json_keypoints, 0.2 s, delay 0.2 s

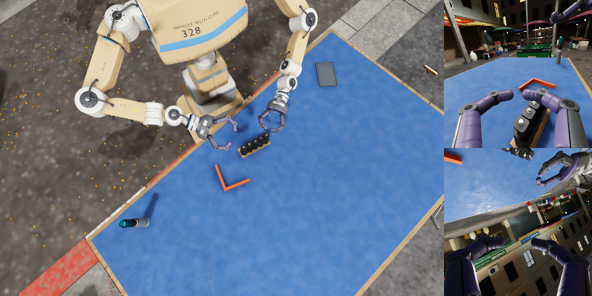R 527 -109 300, 65 69 -31, -56 71 42, 40, tips 0 -29 130, 0 28 131. L 531 56 160, 62 -78 -12, -78 -62 -5, 13, tips 0 15 130, 0 -15 131. Base. Camera 773 -247 1136, -27 9 -96, 47 88 -5
{"right": {"points": [448.1, -192.2, 336.5, 543.2, -130.5, 287.2, 509.8, -87.8, 312.3], "thumb": [0.0, -28.6, 130.1], "index": [0.0, 27.8, 130.5]}, "left": {"points": [457.1, 149.5, 174.7, 518.4, 46.2, 158.9, 544.3, 66.6, 160.6], "thumb": [0.0, 15.0, 130.0], "index": [0.0, -14.5, 130.9]}, "base": [0.0, 0.0, 0.000]}

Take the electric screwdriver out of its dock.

{"right": {"points": [448.1, -190.4, 336.6, 543.1, -128.6, 287.2, 509.8, -86.1, 312.3], "index": [0.0, 27.9, 130.4]}, "left": {"points": [457.0, 151.2, 174.6, 518.2, 47.8, 158.8, 544.3, 68.4, 160.5], "thumb": [0.0, 14.9, 130.1], "index": [0.0, -14.6, 130.8]}, "base": [3.2, -12.2, 0.000]}
